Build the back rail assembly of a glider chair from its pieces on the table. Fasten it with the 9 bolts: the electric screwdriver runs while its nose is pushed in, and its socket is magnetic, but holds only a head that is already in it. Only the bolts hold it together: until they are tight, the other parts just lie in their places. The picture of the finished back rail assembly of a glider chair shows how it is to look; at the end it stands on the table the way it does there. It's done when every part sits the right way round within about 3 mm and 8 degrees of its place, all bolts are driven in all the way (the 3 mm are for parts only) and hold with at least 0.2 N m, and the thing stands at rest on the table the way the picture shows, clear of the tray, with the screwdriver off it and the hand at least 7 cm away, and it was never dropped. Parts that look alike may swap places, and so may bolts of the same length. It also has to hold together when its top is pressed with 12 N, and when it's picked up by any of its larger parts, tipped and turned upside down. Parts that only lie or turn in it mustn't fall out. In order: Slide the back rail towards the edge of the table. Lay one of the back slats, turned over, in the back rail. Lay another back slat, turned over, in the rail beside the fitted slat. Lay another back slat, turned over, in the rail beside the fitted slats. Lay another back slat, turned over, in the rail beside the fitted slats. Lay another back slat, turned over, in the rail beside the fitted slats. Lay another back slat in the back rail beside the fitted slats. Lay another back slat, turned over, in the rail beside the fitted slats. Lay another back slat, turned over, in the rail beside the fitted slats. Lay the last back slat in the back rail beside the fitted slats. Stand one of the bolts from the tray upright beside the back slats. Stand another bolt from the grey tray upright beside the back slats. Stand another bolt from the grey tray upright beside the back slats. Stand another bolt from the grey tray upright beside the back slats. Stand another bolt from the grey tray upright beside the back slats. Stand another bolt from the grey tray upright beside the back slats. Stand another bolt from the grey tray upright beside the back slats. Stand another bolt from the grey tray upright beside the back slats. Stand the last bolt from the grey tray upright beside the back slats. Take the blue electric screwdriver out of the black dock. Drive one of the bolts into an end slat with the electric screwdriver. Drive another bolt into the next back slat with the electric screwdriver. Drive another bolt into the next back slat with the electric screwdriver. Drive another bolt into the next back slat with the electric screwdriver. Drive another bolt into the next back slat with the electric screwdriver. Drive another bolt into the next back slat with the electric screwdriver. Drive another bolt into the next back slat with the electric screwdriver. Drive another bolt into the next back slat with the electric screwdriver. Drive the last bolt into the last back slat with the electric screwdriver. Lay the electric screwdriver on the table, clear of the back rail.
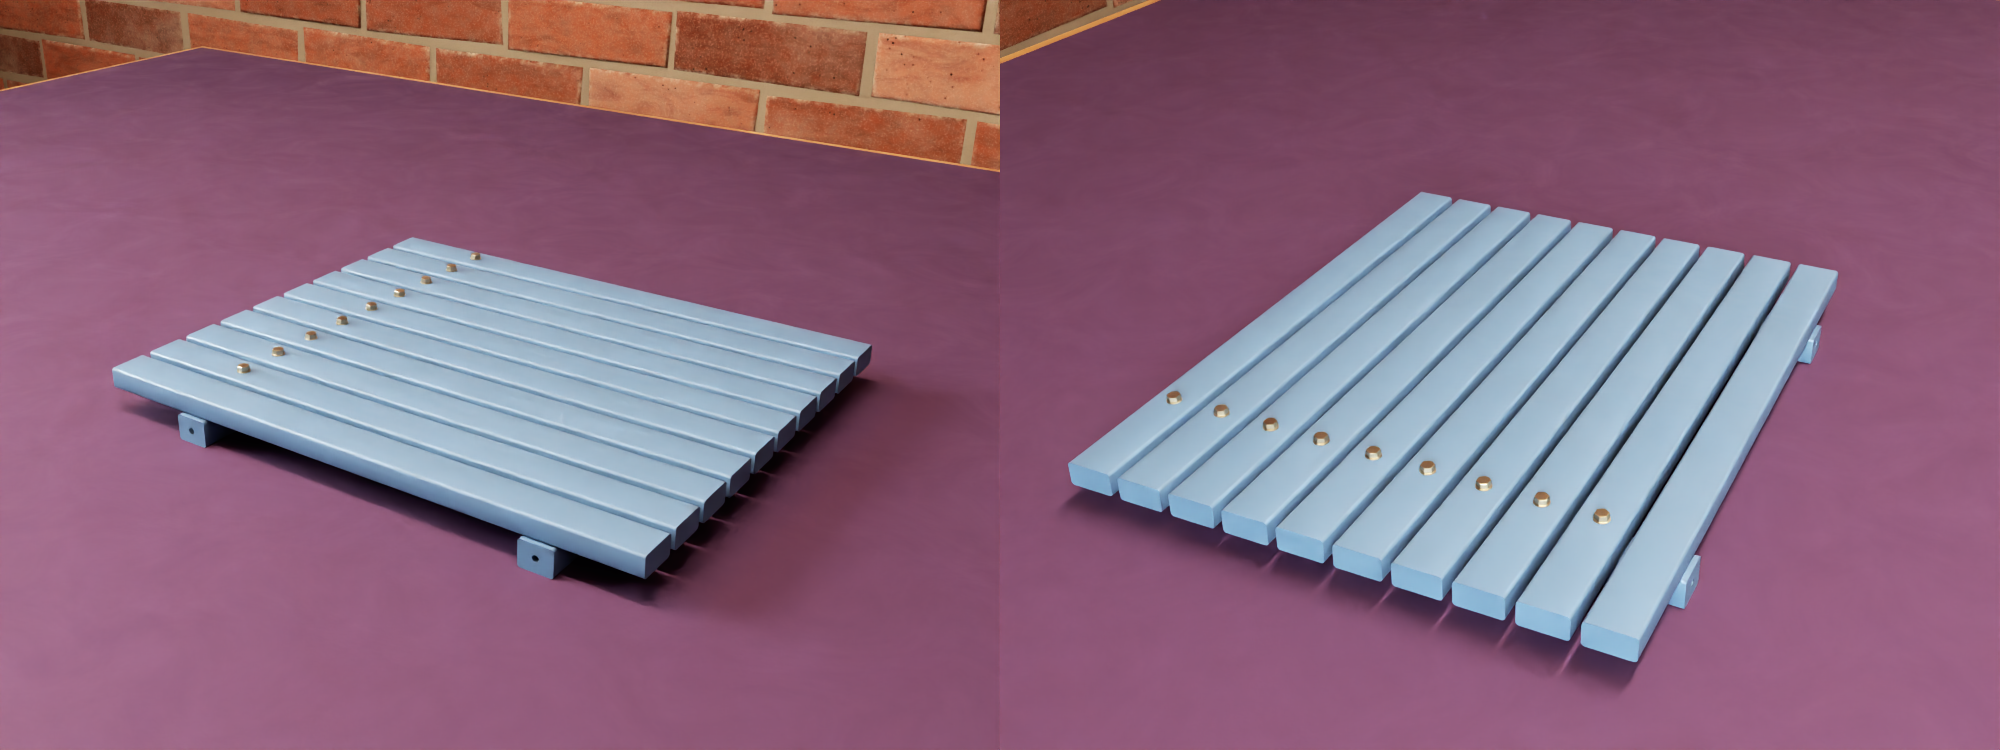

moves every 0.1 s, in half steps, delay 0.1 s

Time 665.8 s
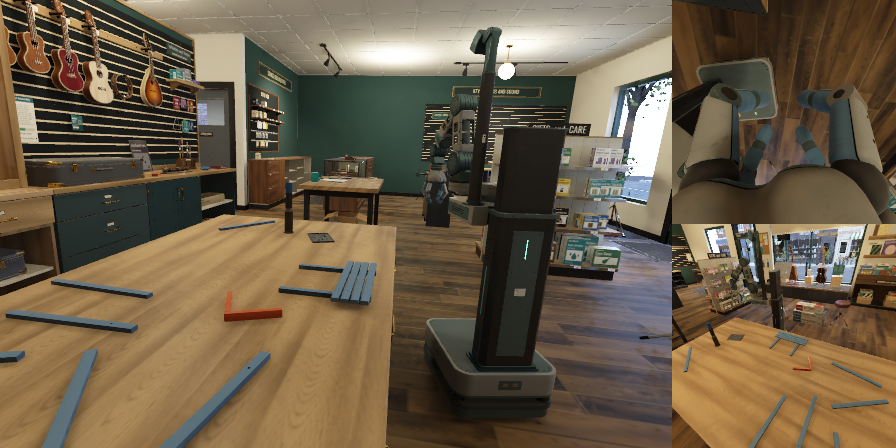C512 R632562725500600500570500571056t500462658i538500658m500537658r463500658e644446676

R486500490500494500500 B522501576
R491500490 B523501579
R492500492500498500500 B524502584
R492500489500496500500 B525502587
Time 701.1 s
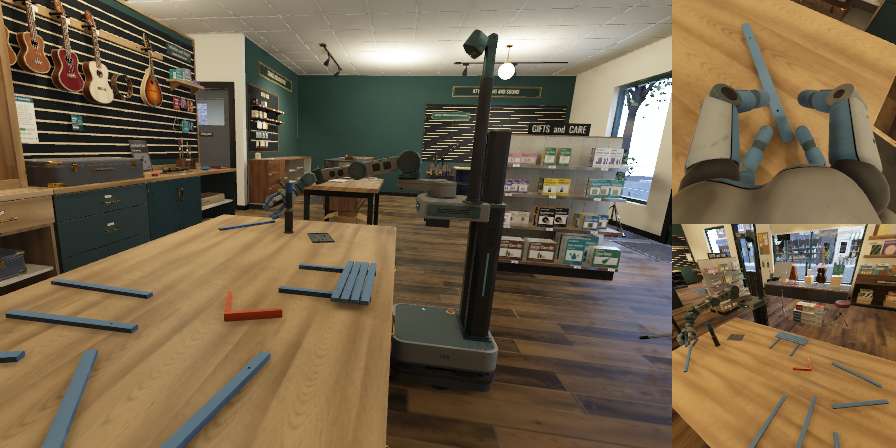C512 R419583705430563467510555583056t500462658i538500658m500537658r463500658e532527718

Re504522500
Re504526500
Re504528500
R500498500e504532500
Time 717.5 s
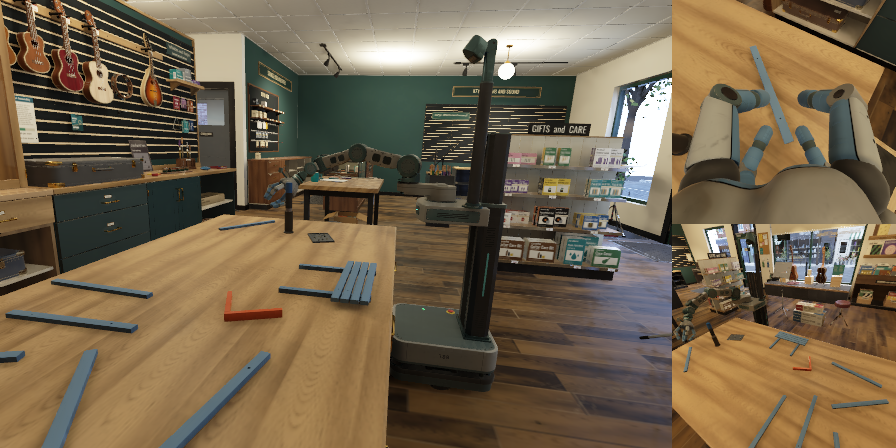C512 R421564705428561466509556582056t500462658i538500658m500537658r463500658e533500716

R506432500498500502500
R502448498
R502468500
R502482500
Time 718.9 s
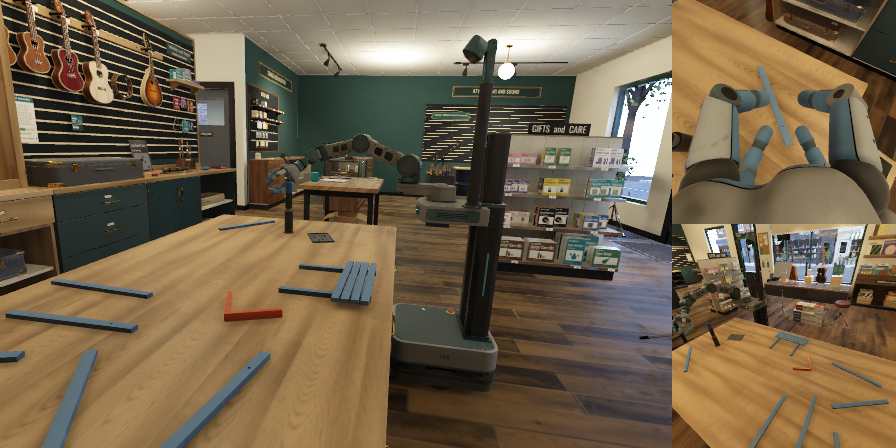C512 R423551705427559465507557582056t500462658i538500658m500537658r463500658e535494716

R500550500e502556500
R500556498500500500500e502562500
R500562500e502568502
R500566500e504570504
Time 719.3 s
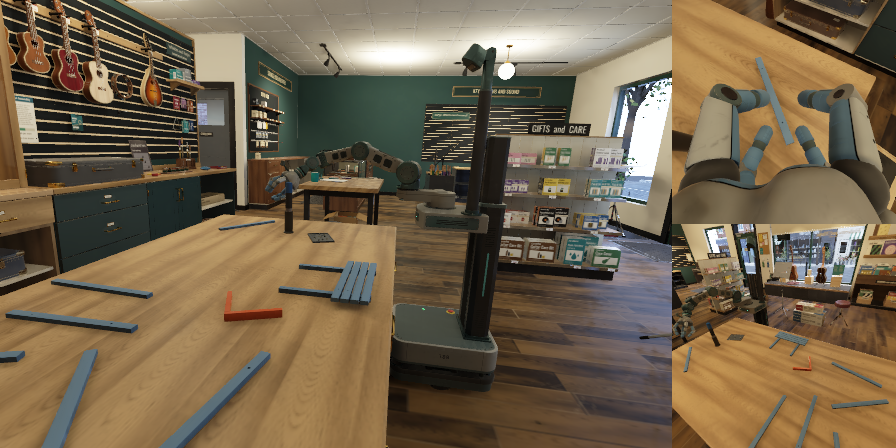C512 R423563705427559465507557582056t500462658i538500658m500537658r463500658e535507715

R500562500e506568504
R502556500e506564506
R500546498e508554506
R500534500e508542508
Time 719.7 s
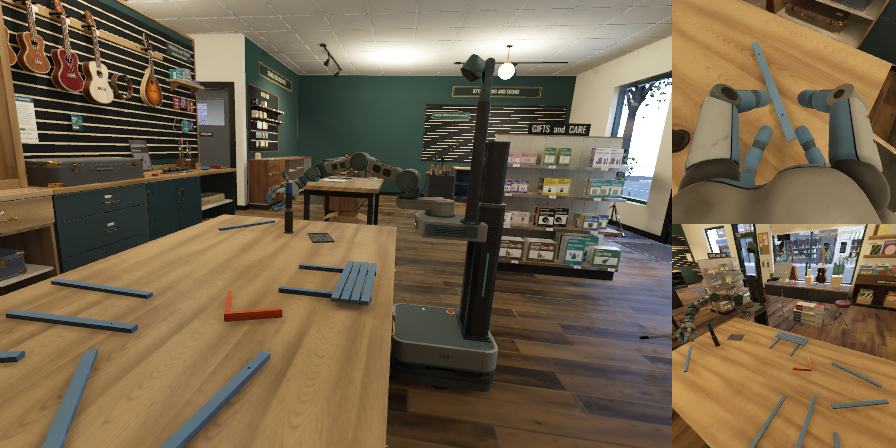C512 R422577705427559465507558581056t500462658i538500658m500537658r463500658e535519715

R500520500e508526508
hold
hold
hold
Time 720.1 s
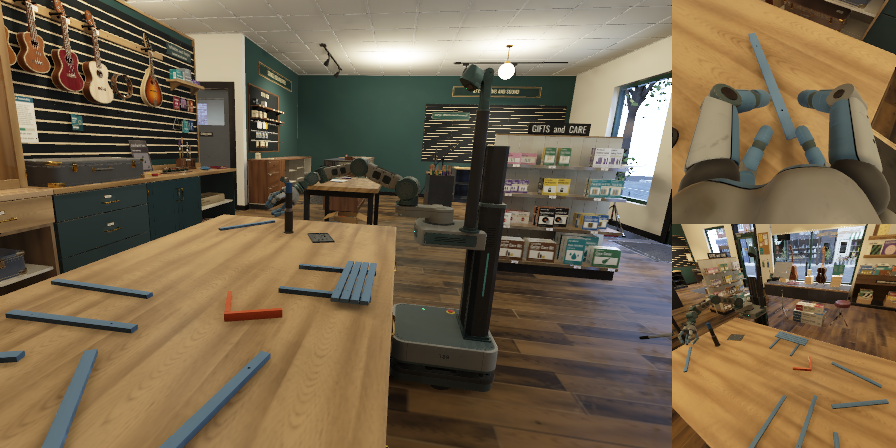C512 R422579705427559465507557582056t500462658i538500658m500537658r463500658e535522715

hold
hold
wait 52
R498502500
R494506498
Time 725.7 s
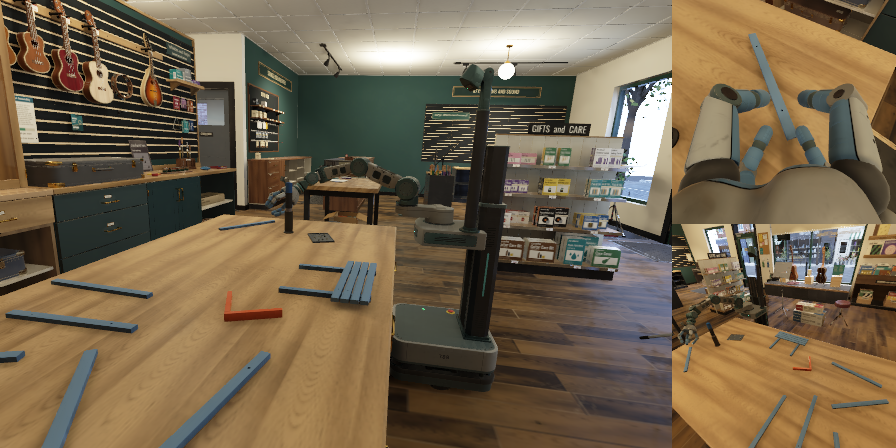C512 R422579705427559465507557582056t500462658i538500658m500537658r463500658e535522715

R486514498
R482520500
R482524502
R488524500
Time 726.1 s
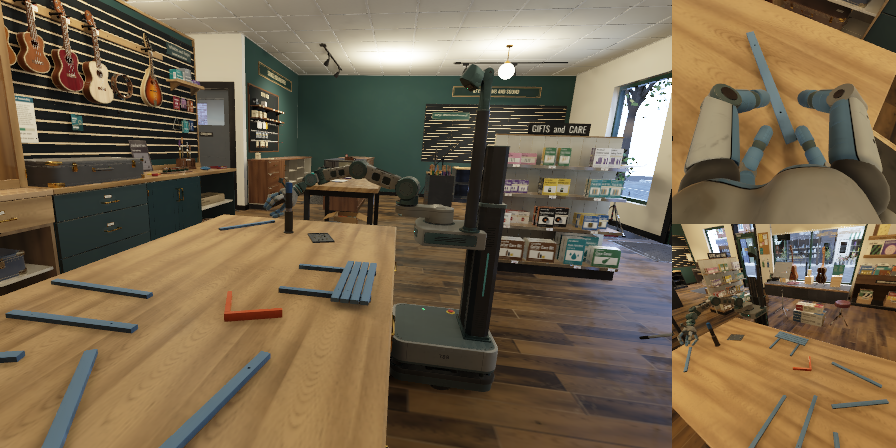C512 R419583705427559465508557582056t500462658i538500658m500537658r463500658e533529716

R494522500
R498520500
R498518500
R498516500
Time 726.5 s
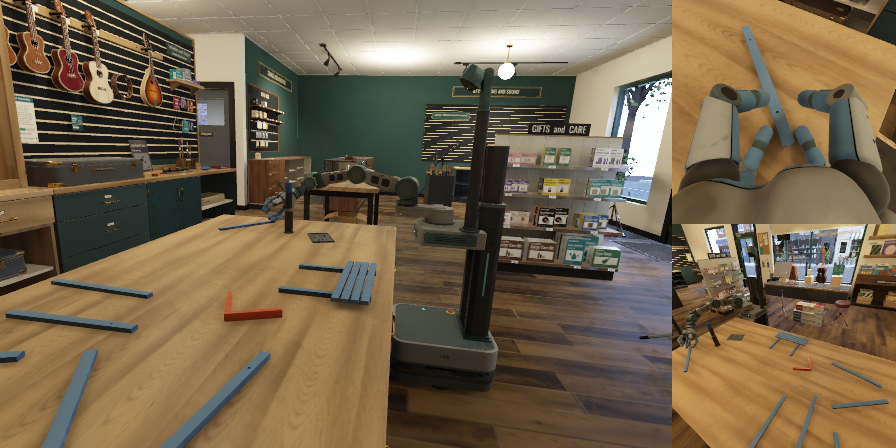C512 R418587705427559465508557582056t500462658i538500658m500537658r463500658e532533716

R500512500
hold
R500504498
R500504500r499500500
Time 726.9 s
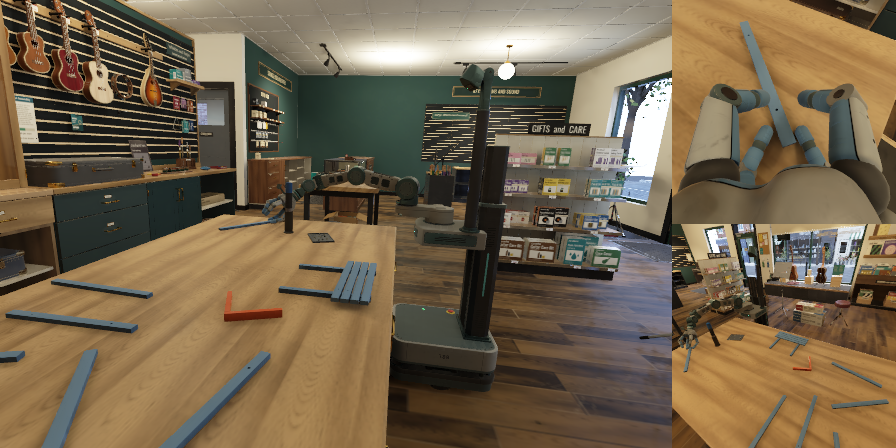C512 R418589705427559465507557582055t500462658i538500658m500536657r464500657e532534717

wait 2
Rm500502500r498500500
hold
Rt500510500i491500500m500493501r507500501
R500506500t500513500i488500500m500489501r511500501
R500506498t500514499i487500499m500489500r511500500
R500504498t500507500i489500500m500489500r511500500
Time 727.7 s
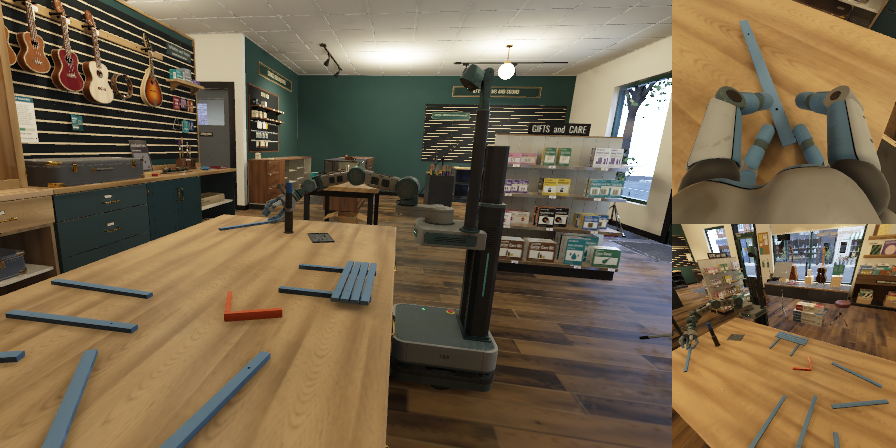C512 R418590705427559465508557582035t500474658i527500658m500528658r472500658e532534717

R502504500t500505500i495500500m500494500r501500500
Rt500503500i496500500m500493499r500500499
R500506500t500503499i497500499m500493497r507500497
Rt500505497i493500496m500489494r512500495
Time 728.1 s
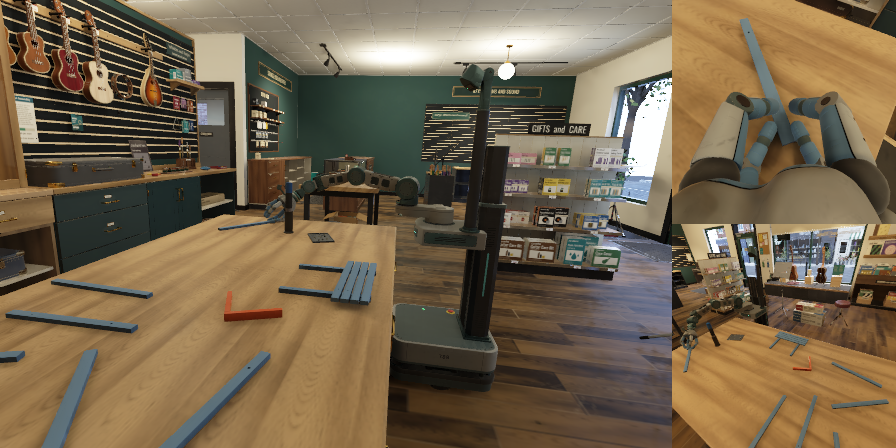C512 R418590705427559465507557582028t500479658i521500657m500526659r472500658e532534717

Rt500506496i490500495m500486493r516500494
Rt500505497i491500495m500485493r516500494
Rt500504498i493500497m500483493r518500493
Ri496500498
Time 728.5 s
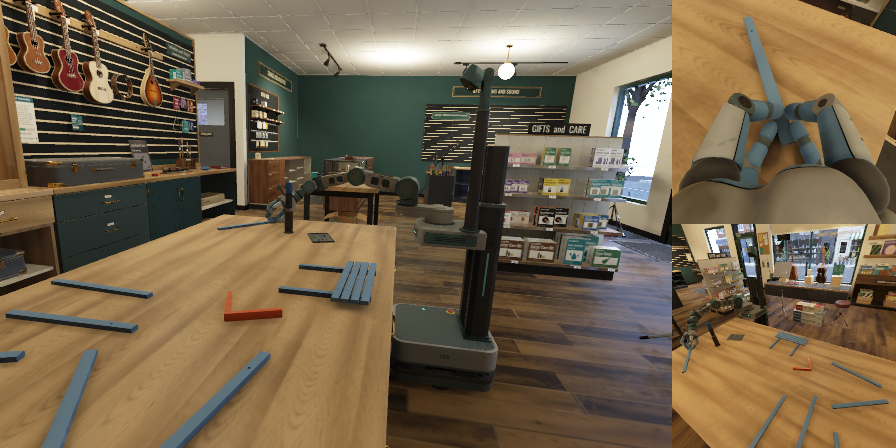C512 R418591704427559465507557582021t500486654i512500652m500525658r474500658e532534716

Rm500483492
hold
hold
R502502502
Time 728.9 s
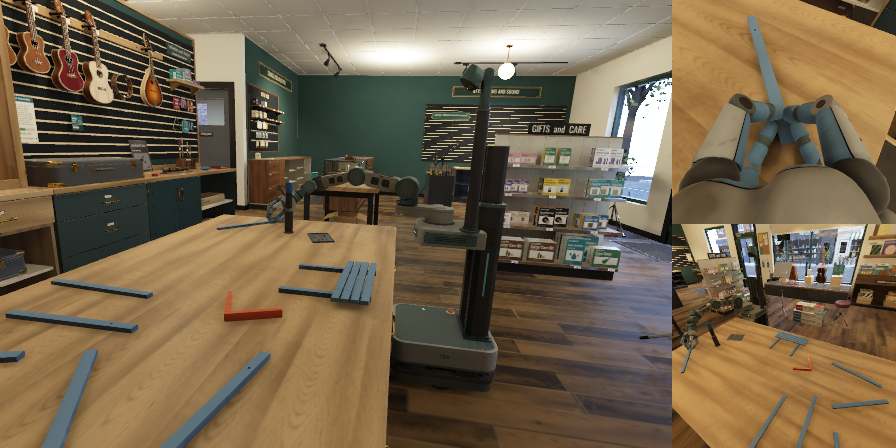C512 R418591704427559465507557582019t500487653i510500652m500525658r475500658e532534717

R506502500
R518502500
R536502500r517500492
R554502500
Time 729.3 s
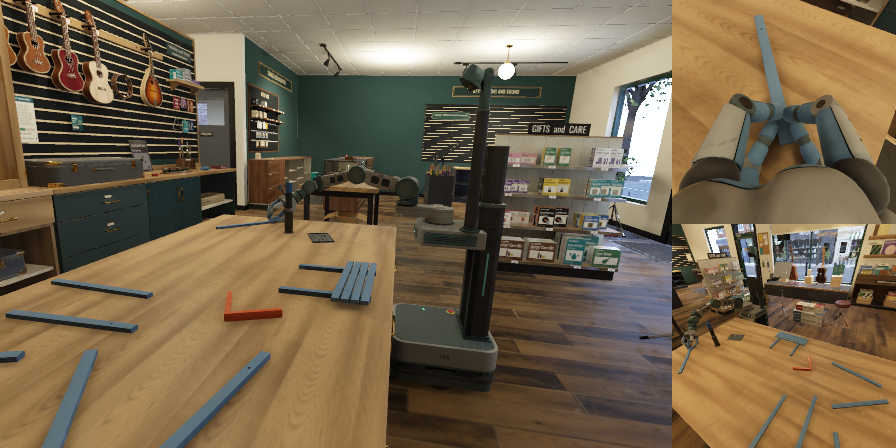C512 R421591704427559465507557582019t500487653i510500652m500524657r475500658e533527716

R570500498m500484493
R578500495
R580498495
R580498495
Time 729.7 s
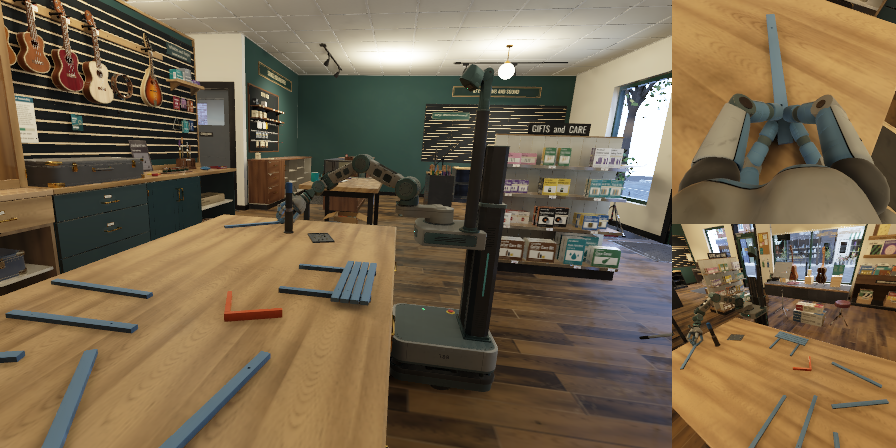C512 R436591704426558466507557582019t500487653i510500652m500524657r476500657e540512714

R582498495
R582500495
R582500497
R582502497
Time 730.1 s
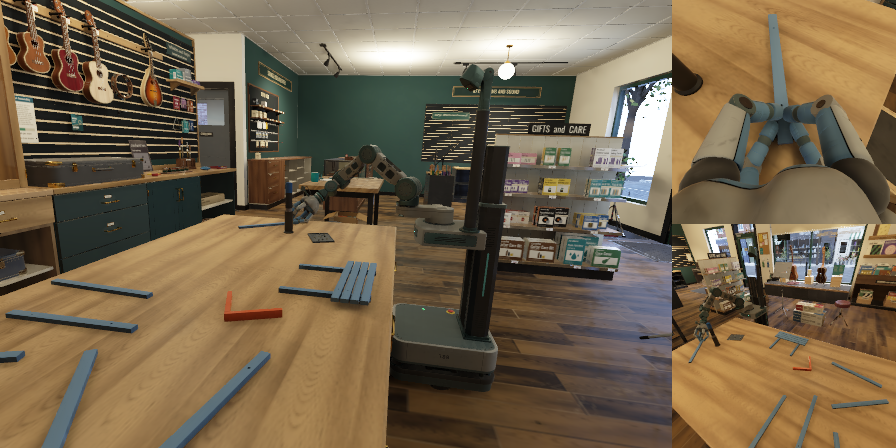C512 R456591703427559466508557582019t500487653i510500652m500524657r476500657e549502714

R580502497
R580502497
R582502497
R582502497
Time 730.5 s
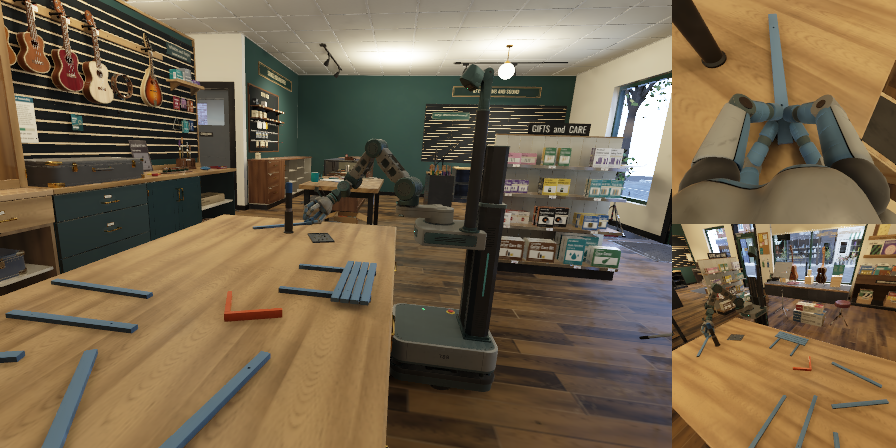C512 R471591702426559466508557582019t500487653i510500652m500524657r476500657e557496715

R582502497r515500493
R580502497e538484510
R580504497
R578504497t500502500i498500499m500483493r515500494
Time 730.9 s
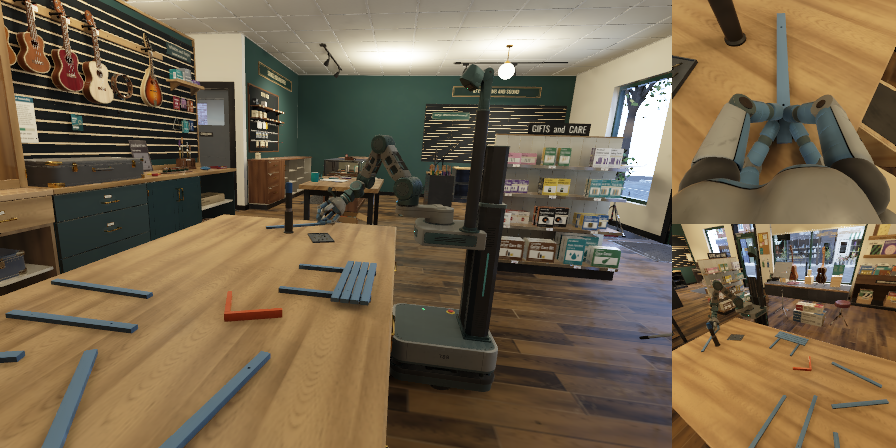C512 R488591702427559466508557582019t500487653i510500652m500524657r478500657e565492718

R576504499e538490514
R566504500e536496502
R548504496500498498500m500484493r513500494e530500492
R528504498t500499500i500500501m500486494r512500495e520502490
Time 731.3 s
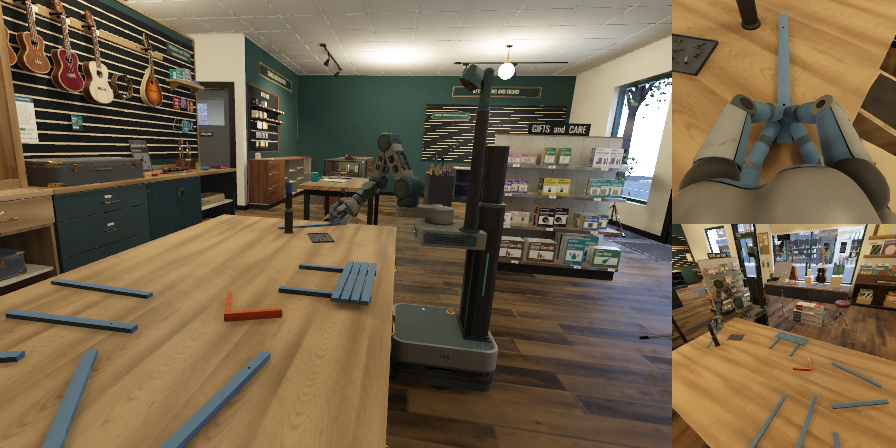C512 R503590701426559466507557582018t500487654i510500652m500524658r479500657e573490718

Rt500493504i510500506m500495500r502500501
Rm500494500
Rt500495502m500492499
Rm500491498r503500499
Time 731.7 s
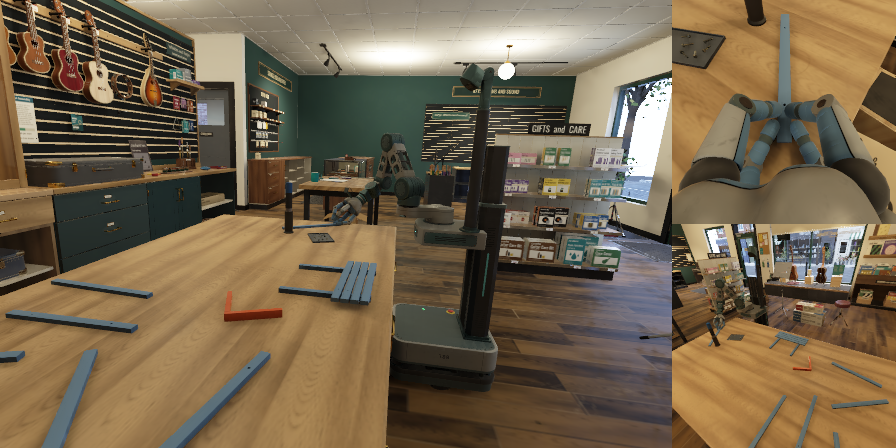C512 R505590701427559466507557582025t500481657i518500657m500525659r478500659e574490717

Rt500499500m500490497r504500498
Rt500495500i505500500m500494496r500500498
R500504500t500484500i517500500m500507496r486500498
R500498498t500484500i517500500m500511496r482500498
